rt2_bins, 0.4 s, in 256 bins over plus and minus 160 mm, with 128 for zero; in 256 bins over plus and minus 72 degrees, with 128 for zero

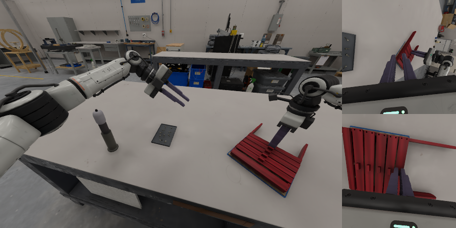R 501 -427 56, 0 0 -100, 63 -78 0, 7. L 605 -40 198, -2 -79 -61, 19 -61 77, 19. Base. Camera 158 3 442, 82 3 -57, 4 -100 0

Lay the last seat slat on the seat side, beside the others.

0 128 128 128 128 128 128 212 128 129 128 128 128 128 218 128 128 128
